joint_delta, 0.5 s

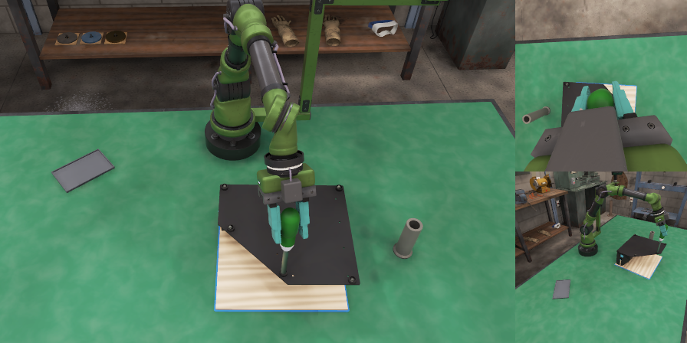R joints -12 21 -4 76 -14 62 -18, 549 86 291, 48 8 -87, 16 -99 0, 40. Camera 1041 -29 1005, -67 7 -74, 8 100 3

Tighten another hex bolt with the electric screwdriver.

R500501501513505483505490
